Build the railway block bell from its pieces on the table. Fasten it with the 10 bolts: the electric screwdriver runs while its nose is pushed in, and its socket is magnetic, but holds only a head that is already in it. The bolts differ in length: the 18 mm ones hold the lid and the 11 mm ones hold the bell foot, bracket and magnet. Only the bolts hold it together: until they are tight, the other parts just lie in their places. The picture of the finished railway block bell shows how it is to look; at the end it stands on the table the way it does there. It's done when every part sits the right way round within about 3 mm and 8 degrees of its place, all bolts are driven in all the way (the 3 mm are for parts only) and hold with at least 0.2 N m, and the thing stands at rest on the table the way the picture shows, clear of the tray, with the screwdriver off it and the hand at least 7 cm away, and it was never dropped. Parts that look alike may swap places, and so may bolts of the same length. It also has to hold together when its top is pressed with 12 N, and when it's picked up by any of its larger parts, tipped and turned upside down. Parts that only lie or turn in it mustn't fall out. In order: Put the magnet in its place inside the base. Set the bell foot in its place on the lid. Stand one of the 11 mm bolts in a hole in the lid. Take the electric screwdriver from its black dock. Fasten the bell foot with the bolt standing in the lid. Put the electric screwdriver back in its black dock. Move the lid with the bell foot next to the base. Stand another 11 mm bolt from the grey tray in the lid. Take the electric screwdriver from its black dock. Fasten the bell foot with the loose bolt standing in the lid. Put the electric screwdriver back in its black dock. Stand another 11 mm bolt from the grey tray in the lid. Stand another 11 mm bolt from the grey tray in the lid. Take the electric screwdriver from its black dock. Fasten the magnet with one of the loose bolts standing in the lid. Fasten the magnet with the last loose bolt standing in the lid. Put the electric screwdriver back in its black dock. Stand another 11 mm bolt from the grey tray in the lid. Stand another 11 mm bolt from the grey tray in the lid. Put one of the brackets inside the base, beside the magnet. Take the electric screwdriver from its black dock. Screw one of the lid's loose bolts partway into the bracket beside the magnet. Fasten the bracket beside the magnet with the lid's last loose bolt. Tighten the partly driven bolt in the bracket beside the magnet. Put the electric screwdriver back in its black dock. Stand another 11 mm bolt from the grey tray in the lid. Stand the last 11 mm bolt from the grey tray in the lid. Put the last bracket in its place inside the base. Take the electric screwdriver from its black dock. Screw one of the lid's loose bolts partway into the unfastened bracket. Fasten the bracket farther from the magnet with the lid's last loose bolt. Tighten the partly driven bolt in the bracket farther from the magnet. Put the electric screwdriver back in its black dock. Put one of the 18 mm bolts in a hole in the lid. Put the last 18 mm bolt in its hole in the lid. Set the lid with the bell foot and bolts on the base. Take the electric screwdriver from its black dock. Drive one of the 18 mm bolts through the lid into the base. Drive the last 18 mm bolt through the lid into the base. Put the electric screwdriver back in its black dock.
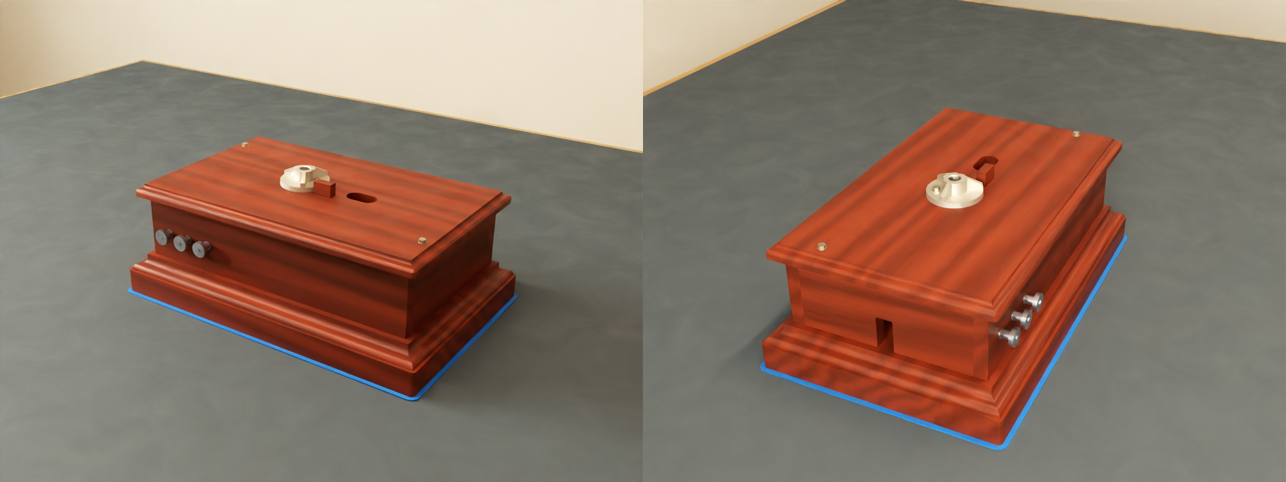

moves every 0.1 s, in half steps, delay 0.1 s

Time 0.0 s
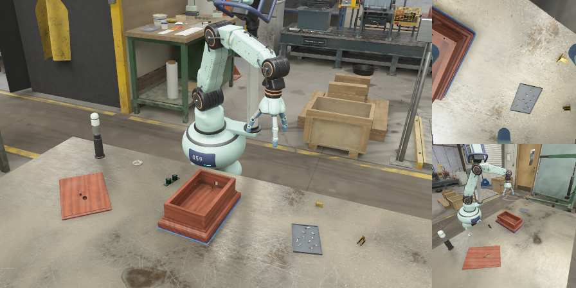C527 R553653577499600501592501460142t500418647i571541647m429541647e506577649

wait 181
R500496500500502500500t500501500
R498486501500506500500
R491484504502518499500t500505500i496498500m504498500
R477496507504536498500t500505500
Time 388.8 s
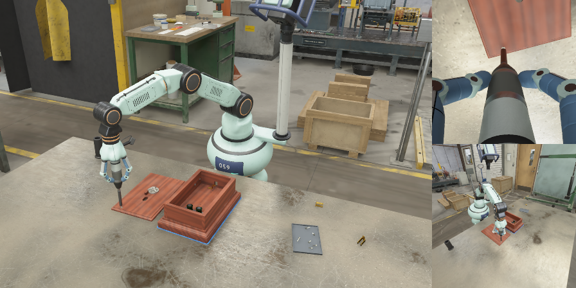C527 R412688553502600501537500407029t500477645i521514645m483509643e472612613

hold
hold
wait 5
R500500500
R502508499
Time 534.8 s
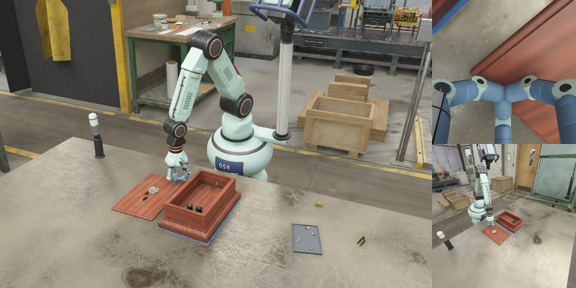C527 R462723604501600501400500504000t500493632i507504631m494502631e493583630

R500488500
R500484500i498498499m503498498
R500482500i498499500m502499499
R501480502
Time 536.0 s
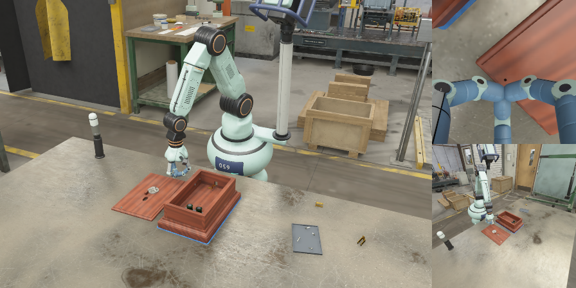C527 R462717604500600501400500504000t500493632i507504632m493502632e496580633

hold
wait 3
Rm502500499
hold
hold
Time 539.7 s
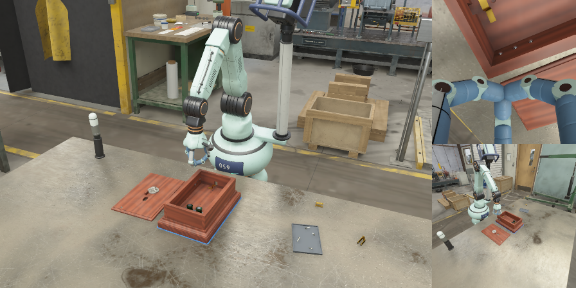C527 R490692584500600501404500474000t500493632i507503631m493502632e514571643

R580488442499482498500
R578490441499482498500
R577492439499480498500t500504497
R578498441499480498500m502501500
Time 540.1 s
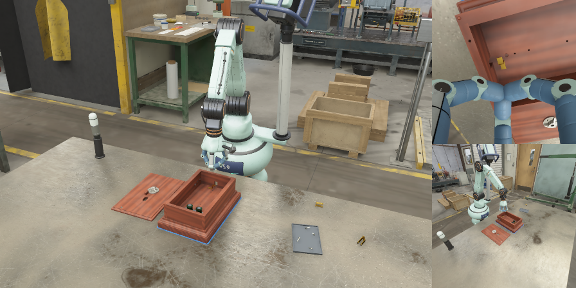C527 R505690572499600501408500462000t500493632i507503632m493502632e517572638

R578502441499480498500
R578500441499480498500
R579498440499482498500
R579500443499482498500
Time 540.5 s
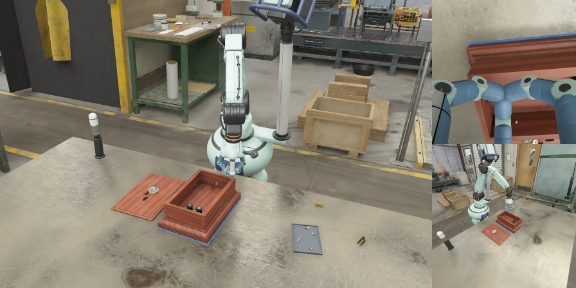C527 R522690559499600501415500448000t500493632i507503632m493502632e521577628

R579502443499480498500
R579504443499480498500
R582506441499480498500
R582508441499480498500
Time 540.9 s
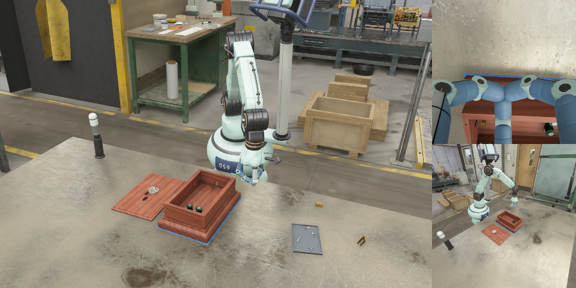C527 R542690545500600501425500434000t500493632i507503632m493502632e527583618

R579510443499482498500
R579512443499482498500i497499498
R577518443497480499500
R572522443497480499500
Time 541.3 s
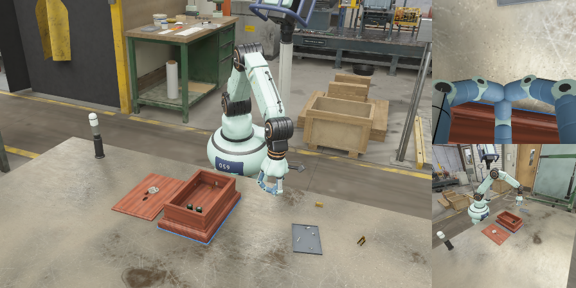C527 R558692533500600501433501425000t500493632i507503632m493503632e536593607

R572528443499480498500
R572534443499480498500
R572544448497480499500
R564554454497482499500
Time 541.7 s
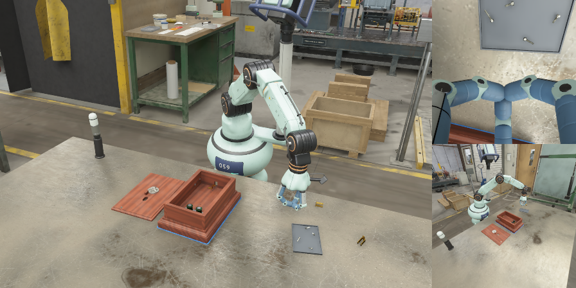C527 R574699521500600501446501416000t500493632i507504632m493503632e546609596

R553564462500482500500
R542574472499484498500
R528572484497488499500
R513564491497490499500
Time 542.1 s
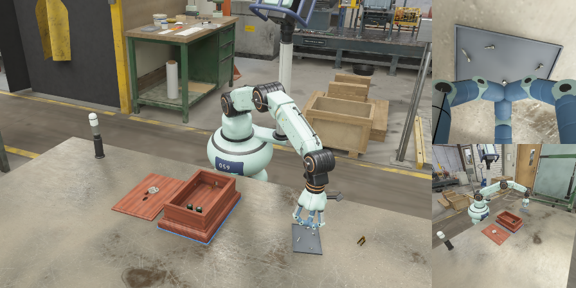C527 R585714514500600502457501410000t500493632i507504632m493503632e553626589

R504550496497494499500
R498538496
R497524499500498500500
R499512498
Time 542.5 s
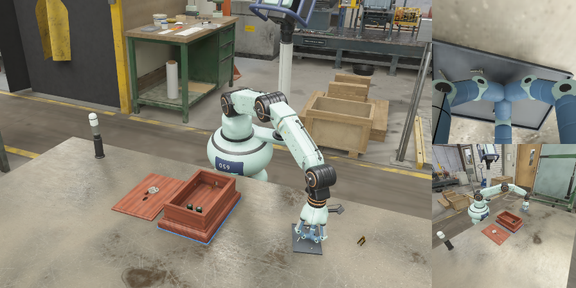C527 R586724513500600501461501408000t500493632i507504632m493503632e554631588

hold
hold
hold
hold
Rt500502498i498499499m501500500
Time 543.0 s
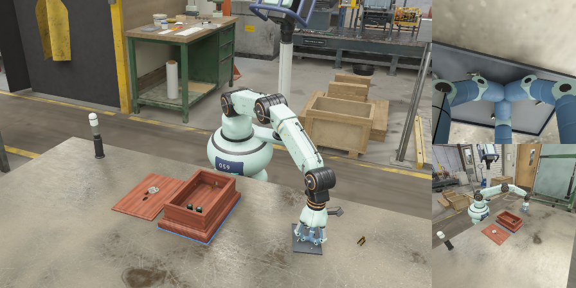C527 R586725512500600501461501408000t500493632i507504632m493503632e554632588

Rt500501500i499500500m501500500
Rt500498500i502501500m498501500
Rt500496500i504502500m496502500
Rt500491500i508504500m492504500
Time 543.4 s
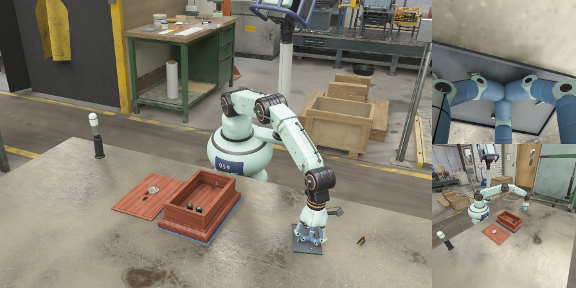C527 R586725512500600501461501408002t500491632i508505632m492504632e554632588

Rt500492500i506504500m493504500
Rt500495500m496504501
Ri501501501
hold
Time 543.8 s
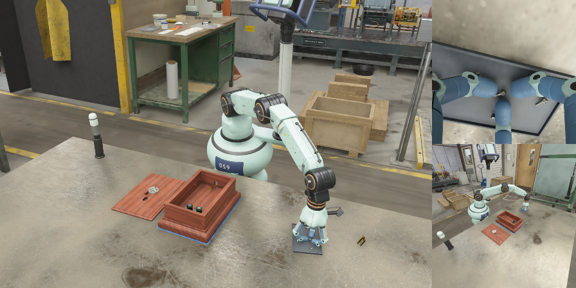C527 R586725512500600501461501408017t500483632i514508633m486508633e554632588

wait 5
R498496501
R496484500
R495474498
R493470499
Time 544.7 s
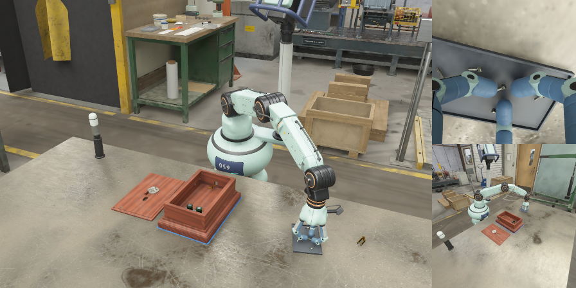C527 R585721512500600501461501408017t500483632i514508633m486508633e554630588

R493470499
R495476498
R497486499
hold
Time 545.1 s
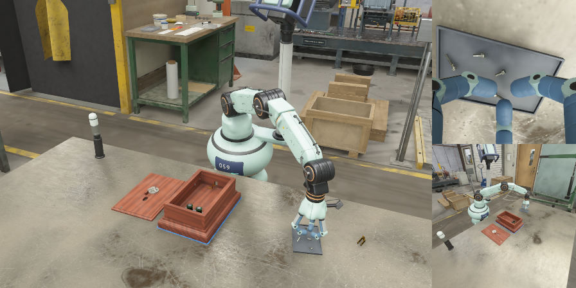C527 R584716512500600501461501408017t500483632i514508633m486508633e553627589

hold
hold
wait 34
R500494500500506500500
R500488500500512500500t500504500i497498500m503498500
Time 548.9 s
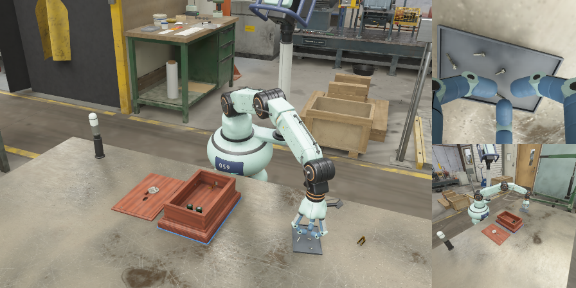C527 R584716512500600501459501409017t500483632i514508633m486508633e553627589

R500488500501518502500t500503499i496498498m504498498
R500494500501526502500t500507496i490494493m510494493
R501498502501540502500t500511493i485491488m515491488
R502498504502554504500t500511493i486492489m514492489
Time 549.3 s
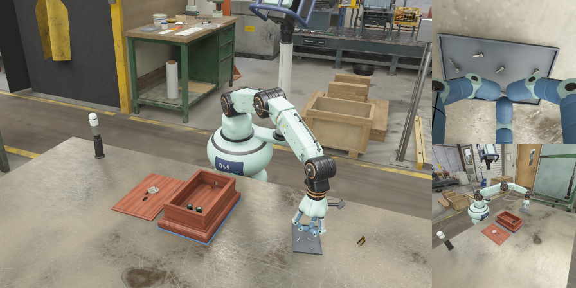C527 R584714512499600502437500423000t500492629i507503628m494503628e553627589

R504498503503562505500t500507496i489495493m510494493
R504500503503564505500t500505498i492496495m508496495
R502500504502560504500t500497504i504503504m496503504
R502498504502554504500
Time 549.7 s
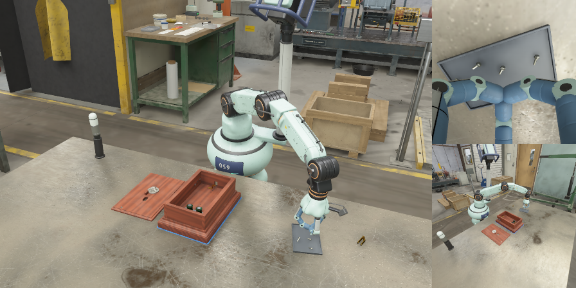C527 R584714513497600504411499455000t500492630i507503629m494503629e554629589

R501498502502546504500
R501500502500538504500
R499506503499524503500
R499512503501512502500
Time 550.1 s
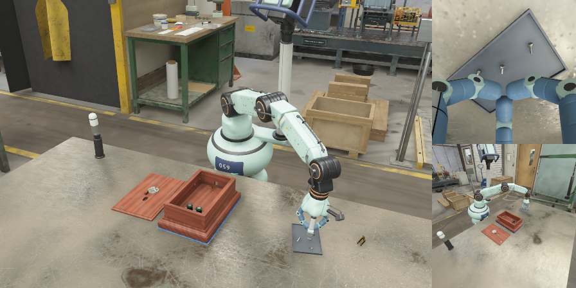C527 R584714514495600505402496482007t500489633i510505632m490506632e555630588

hold
R500504500
hold
hold
hold
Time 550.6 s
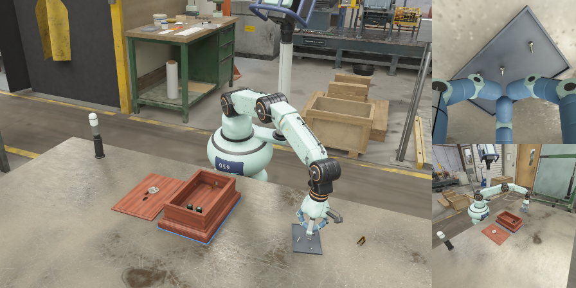C527 R584715514495600506401496483007t500489633i510505632m490506632e555631588

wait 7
R501508497
R504522496
R508530494499498498500
R510528493
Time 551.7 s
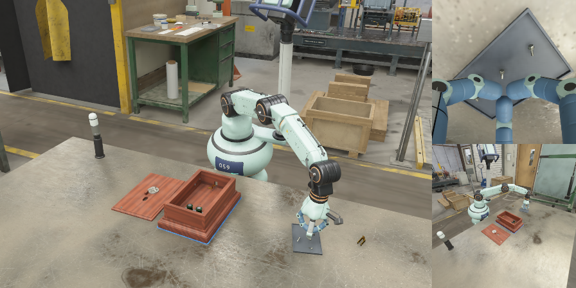C527 R585718513495600506401496483007t500489633i510505632m490506632e556635587

R506524495
R502520499
R500512500
hold
